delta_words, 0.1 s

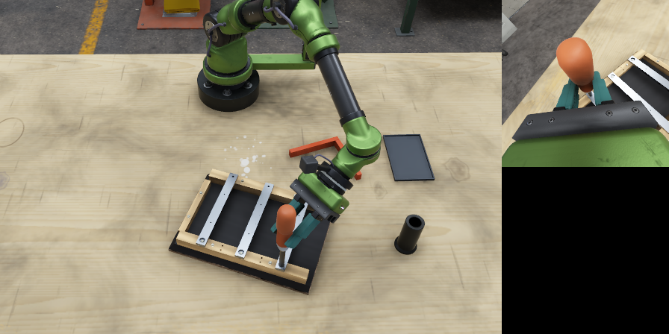R 65 828 530, -63 59 -50, -62 0 79, 29. Camera 983, 0 77 64, 100 0 0

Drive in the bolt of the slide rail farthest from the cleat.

R right 1 down 6 away 1 tipaway 1 tipright 1 close 29
